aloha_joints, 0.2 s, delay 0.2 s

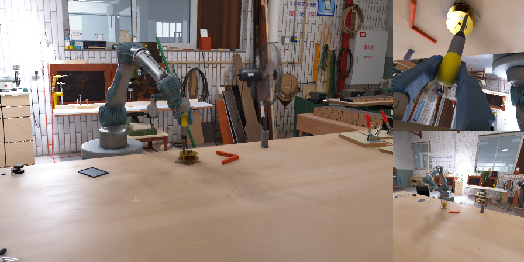R joints -11 29 86 33 95 -138, 476 224 202, -52 44 -73, -61 -79 -3, 33. Torso joints 5. Base. Camera 2053 -430 534, -89 41 -22, 42 91 1
[-0.198, 0.501, 1.507, 0.568, 1.649, -2.403, 0.37, 0.005, 0.000, 0.000, 0.000]

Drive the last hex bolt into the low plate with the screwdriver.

[-0.195, 0.499, 1.496, 0.563, 1.658, -2.396, 0.00, 0.005, 0.000, 0.000, 0.000]
